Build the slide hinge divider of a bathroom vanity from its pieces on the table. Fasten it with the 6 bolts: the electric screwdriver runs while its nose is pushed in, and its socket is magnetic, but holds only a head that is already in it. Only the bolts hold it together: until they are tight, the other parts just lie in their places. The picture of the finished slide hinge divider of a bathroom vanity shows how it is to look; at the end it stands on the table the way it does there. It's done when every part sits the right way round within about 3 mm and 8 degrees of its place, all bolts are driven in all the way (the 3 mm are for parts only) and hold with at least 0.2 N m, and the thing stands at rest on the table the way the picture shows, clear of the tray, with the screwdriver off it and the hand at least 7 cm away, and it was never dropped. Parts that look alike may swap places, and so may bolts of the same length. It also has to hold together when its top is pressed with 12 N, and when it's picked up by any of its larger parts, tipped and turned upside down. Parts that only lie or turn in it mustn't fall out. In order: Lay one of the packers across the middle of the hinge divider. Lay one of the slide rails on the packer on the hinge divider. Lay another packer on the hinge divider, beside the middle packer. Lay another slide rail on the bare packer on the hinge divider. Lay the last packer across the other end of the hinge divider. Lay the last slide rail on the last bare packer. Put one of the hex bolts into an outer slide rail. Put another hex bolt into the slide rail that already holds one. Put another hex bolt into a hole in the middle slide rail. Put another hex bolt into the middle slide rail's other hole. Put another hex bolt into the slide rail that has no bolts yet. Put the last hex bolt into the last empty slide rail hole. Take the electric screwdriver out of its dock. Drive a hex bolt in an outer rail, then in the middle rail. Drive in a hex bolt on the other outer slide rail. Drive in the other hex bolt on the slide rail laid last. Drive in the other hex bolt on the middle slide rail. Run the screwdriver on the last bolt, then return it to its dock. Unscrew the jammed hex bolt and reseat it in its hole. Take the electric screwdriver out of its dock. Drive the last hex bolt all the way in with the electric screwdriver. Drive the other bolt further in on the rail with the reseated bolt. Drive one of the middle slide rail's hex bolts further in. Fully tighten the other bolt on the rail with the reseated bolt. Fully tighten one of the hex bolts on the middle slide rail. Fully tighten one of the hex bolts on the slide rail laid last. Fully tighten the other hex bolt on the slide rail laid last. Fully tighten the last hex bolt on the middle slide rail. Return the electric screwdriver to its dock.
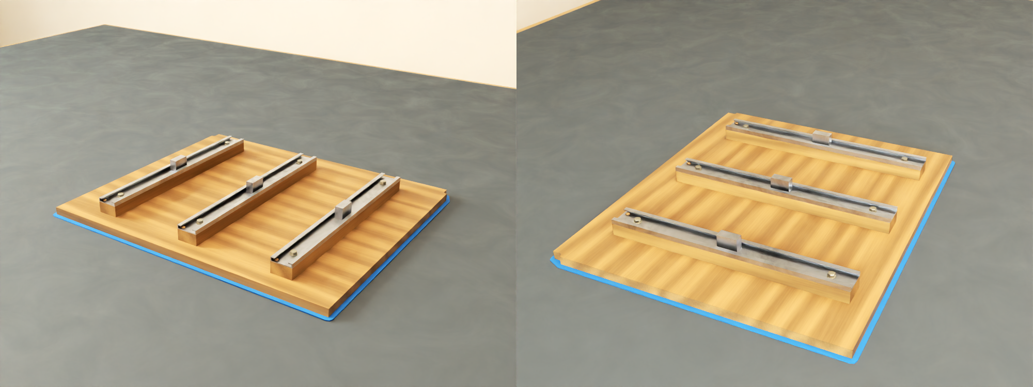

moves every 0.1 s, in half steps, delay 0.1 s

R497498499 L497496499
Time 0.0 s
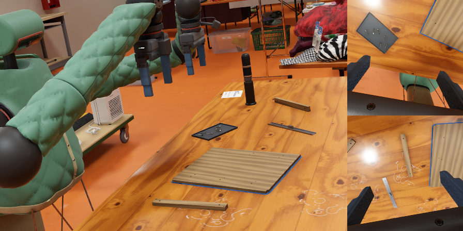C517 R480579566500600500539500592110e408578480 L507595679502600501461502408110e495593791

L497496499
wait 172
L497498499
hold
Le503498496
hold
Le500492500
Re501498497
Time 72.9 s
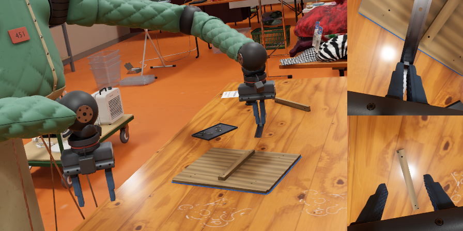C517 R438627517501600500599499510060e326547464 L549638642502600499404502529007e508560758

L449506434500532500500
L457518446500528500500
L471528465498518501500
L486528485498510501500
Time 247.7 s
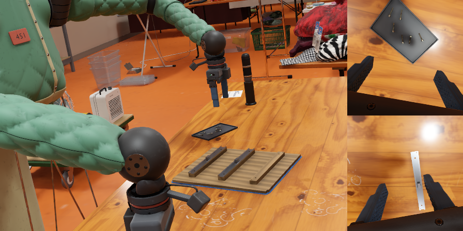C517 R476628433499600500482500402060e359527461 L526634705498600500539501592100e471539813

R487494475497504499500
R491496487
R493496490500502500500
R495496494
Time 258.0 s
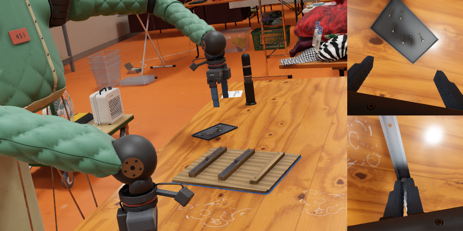C517 R471638463500600499504499400007e354529461 L527634705498600500539501592100e471539813

R547496597503482501500e573504510
R549500596502482499500 Le509504491
R550498594500484500500e578508516
R551496595500484500500
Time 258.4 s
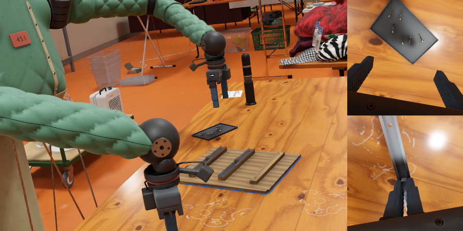C517 R483637486500600499517499402007e369528463 L527633705498600500539501592100e471539813

R546504595500482500500
R548494594500482500500
R543494593500484500500e581504526
R543496593502484499500
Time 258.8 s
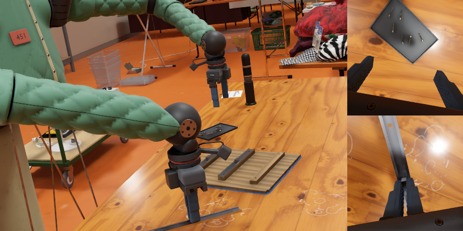C517 R492638504499600499529499404007e380531466 L527634705498600500539501592100e471540813

R545496592502482499500
R545498592500482500500e583510536
R547496593499482498500
R547496588502484499500
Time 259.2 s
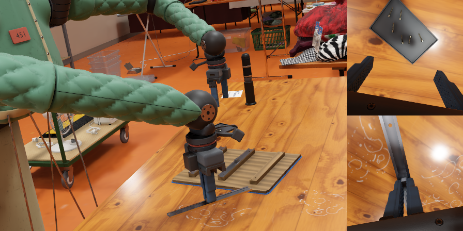C517 R503638524499600499541499409007e396531472 L527634705498600500539501592100e471539813

R545498589502484499500
R545496592500484500500e585510549
R544498590500484500500
R547498593500482500500
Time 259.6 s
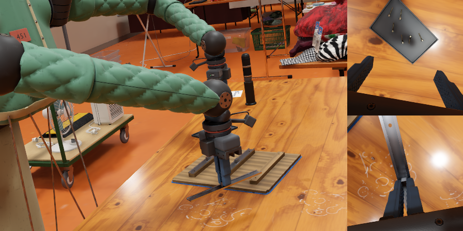C517 R513638543499600499552499414007e412532480 L527634705498600500539501592100e471539813

R548494594502482499500
R544498594501484497500e578512566
R544496594499484498500
R546494591499482498500
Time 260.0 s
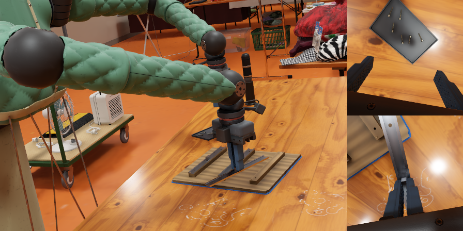C517 R525638566500600499563499422007e431534495 L527633705498600500539501592100e471538813

R545500594500482500500
R545498594502484499500
R544498594502484499500
R542498591500482500500e568514584
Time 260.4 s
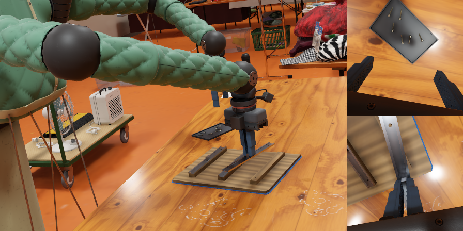C517 R534639584499600499572500430007e441537506 L527634706498600500539501592100e471539813

R544494590499482498500
R546494591501484497500
R543498584502486499500
R540508578500486500500
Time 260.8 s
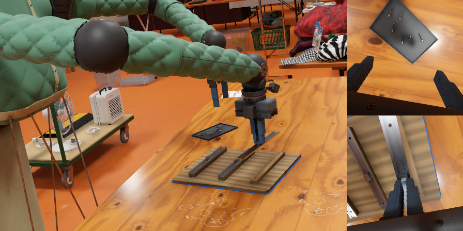C517 R544638604500600499580500440007e454538522 L527634706498600500539501592100e471539813

R529520557499488498500
R516530537
R505528515502498499500
R499518503502498499500
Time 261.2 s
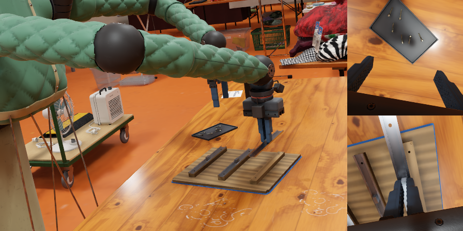C517 R550644615500600499584500445007e460543535 L527634706498600500539501592100e471539813

R497510499
R496508500
R496508502
R498504501
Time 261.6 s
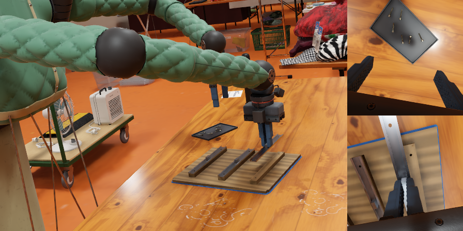C517 R550647616500600500584500446007e461546536 L527634705498600500539501592100e471539813

hold
R497498499
hold
hold
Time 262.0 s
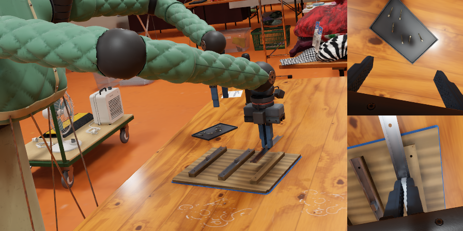C517 R550648616500600500584500446007e461546536 L527634705498600500539501592100e471539813

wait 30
R498496496
R494502480
R491508464
R486512455
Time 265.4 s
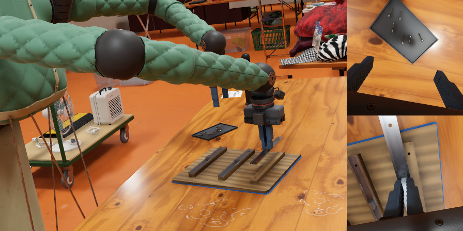C517 R550649613500600500584500446007e460546535 L527634706498600500539501592100e471539813

R484514452
R487514457
R489514465
R493510481
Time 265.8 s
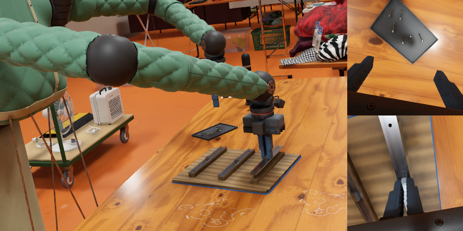C517 R547653604500600500584500446007e457548529 L527634705498600500539501592100e471539813

R495508491
R498506496
R498506496
R499502498
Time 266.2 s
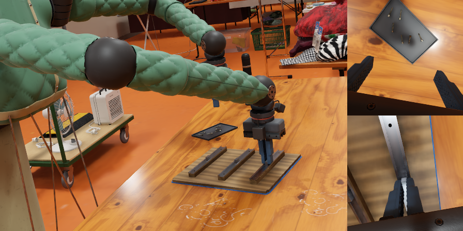C517 R547655602500600500584500446007e456549528 L527634706498600500539501592100e471539813

R501500497
R500500500
R501498502
R499498503
R496498502
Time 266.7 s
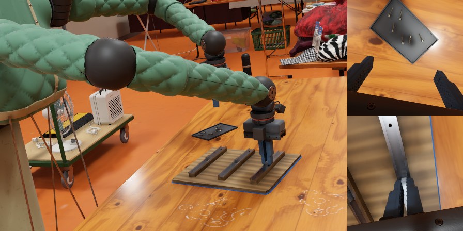C517 R547655602500600500584500446007e456549528 L527634705498600500539501592100e471539813

hold
R496498500
R495498498
hold
R498498496
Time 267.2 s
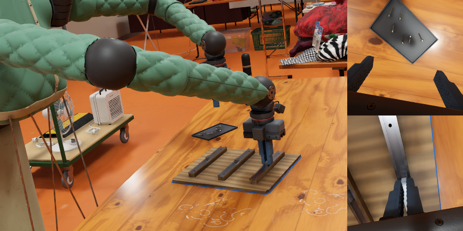C517 R547655602500600499584500446007e456549528 L527634706498600500539501592100e471539813

hold
R499498498
R498498501500500500517
R499498503
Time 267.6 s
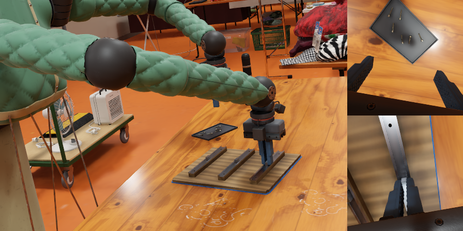C517 R547655602500600500584500446007e456549528 L527634706498600500539501592100e471539813

hold
hold
R497492499499500498536
R498474501
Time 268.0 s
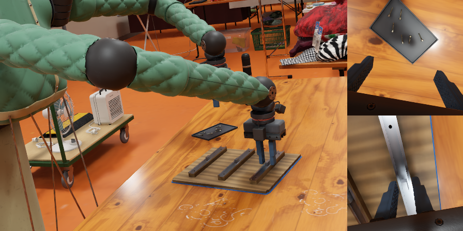C517 R547655602500600499584500446045e456549528 L527634705498600500539501592100e471539813

R501450506e511480512
R509430522
R517420538
R519424546
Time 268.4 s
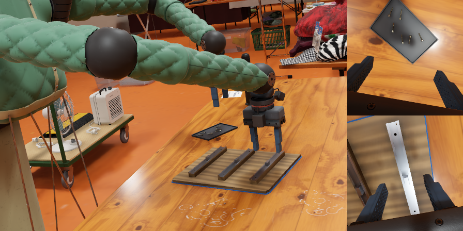C517 R549643607500600499584499446060e458542530 L526634705498600500539501592100e471539813

R521428545
R515446535
R509462522
R504476512
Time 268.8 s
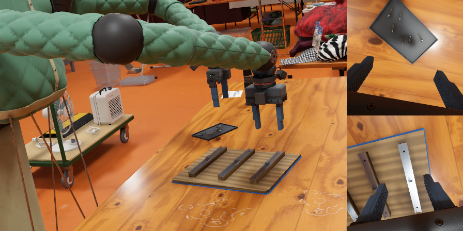C517 R553632614500600499584499446060e461537534 L527634706498600500539501592100e471539813

hold
hold
hold
hold
hold
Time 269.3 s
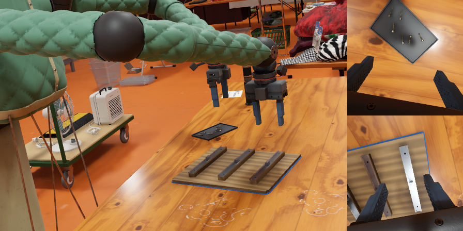C517 R554630615500600499584499446060e462536535 L527634705498600500539501592100e471539813

hold
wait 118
R485494492500502500500 L495502503497498490500
R467492479500508500500 L491508505493498477460
R446486460500514500500 L488512506489498470460
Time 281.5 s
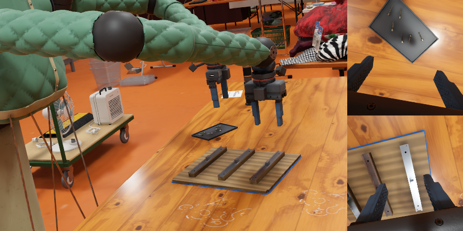C517 R552630614500600499583499445060e461536534 L527635706503600499539500592100e470539814

R429482449502518499500e467488440 L488510506487498466460
R416480437500522500500 L489510505489498465460
R413482434500524500500 L488508504489498465464
R413486434501526502500 L490512503487498466500
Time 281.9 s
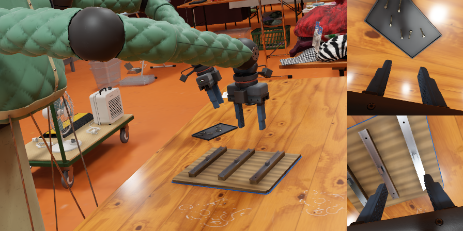C517 R537627603501600499575499434060e453532519 L525637707527596490538499593033e463537820

R414486436501526502500 L492512506485498467500
R415484438501524502500 L492512506487498466500
R415484438500524500500e441486438 L490512507487498466500
R414482436498526501500 L491512505487500466500
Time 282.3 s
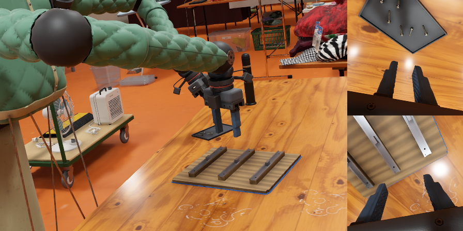C517 R516624588501600500559499419060e435527498 L523640708552583481536499593025e455535824

R415480438499526503500 L493510504487500466500
R415482438501524502500 L493512504487498466500
R415482438500524500500 L495512503487498466500
R414482436500524500500e424488449 L495514503488500468500
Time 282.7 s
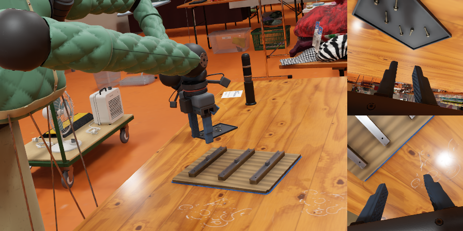C517 R498620575501600499543499410060e418525484 L522643709571566474535500594025e454537825

R411484435499526503500 L495520503487500471500e511534490
R414482441499524503500 L494524501492500479500
R416478442500524500500 L497524499496500488500
R424486447500522500500 L496526500
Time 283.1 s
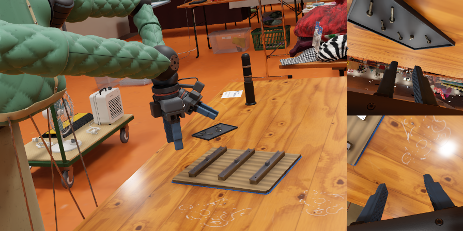C517 R480617562500600499526499403060e399522473 L522648709580553470535500594025e455543824

R433486451501518502500 L497516499
R451488465501512502500 L498510501
R466492473500510500500 L500510500
R478494484498506501500 L501506502
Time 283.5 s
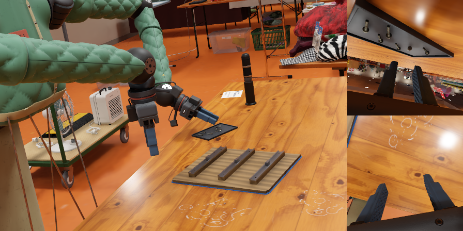C517 R470615555500600500516500401060e386522468 L521651709580552470535500594025e456545823

R483494489498504501500
R488494490e495494498
R488496490500502500500
R490498494
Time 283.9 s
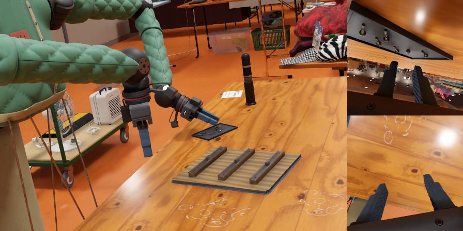C517 R467614552500600499513499401060e381521466 L522652710580552470535500594025e456546823

hold
hold
L497498499
hold
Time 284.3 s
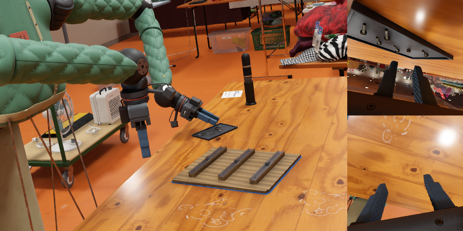C517 R466614552500600499513499401060e381521466 L522652710580552470535500594025e456546823

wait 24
L497496499500500500489
L497500499
L497504499500502500500
L497508499
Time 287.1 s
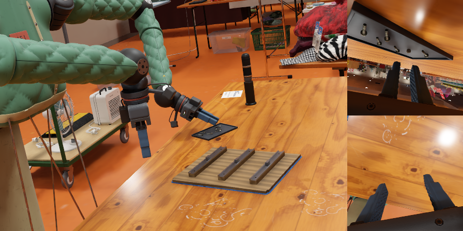C517 R466614552500600499513499401060e381521466 L522652710580553470535500594014e456546823

L496510500
L496508500
L497508499
L496506497
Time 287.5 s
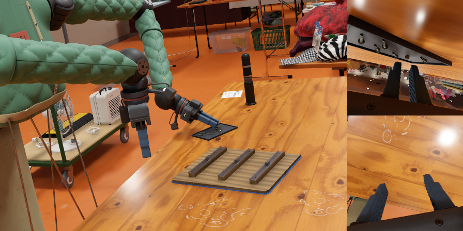C517 R466614552500600499513499401060e381521466 L522655710579553470535500594014e457547822

L496506497
L497504499
L498504501
L498502501
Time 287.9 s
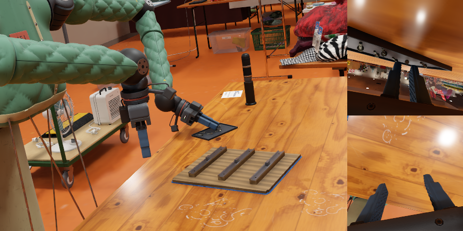C517 R466614552500600499513499401060e381521466 L521657709579553470536500593014e457548822

L499502498
L499500498
L500500500
L498500501
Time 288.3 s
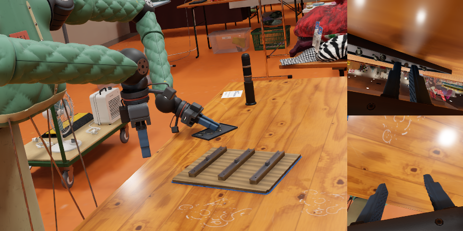C517 R466614552500600499513499401060e381521466 L522658709579553470536500593014e457549821

hold
L497496499
hold
hold
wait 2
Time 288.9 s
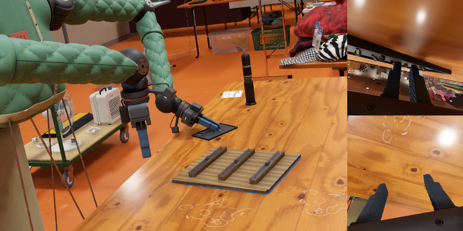C517 R466614552500600499513499401060e381521466 L522658710579553470536500593014e457549821

hold
L497496499500500500485
hold
hold
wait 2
